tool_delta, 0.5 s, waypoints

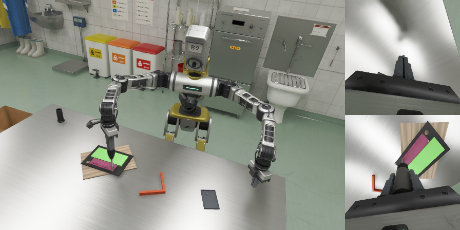R -247 784 922, 0 100 0, -56 0 83, 38. L 483 879 803, 1 100 1, 34 0 -94, 2. Base. Camera 986, 5 53 84, 100 -9 0

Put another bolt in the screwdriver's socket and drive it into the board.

R500500505500500500490 L500500500500500500499 B500500500
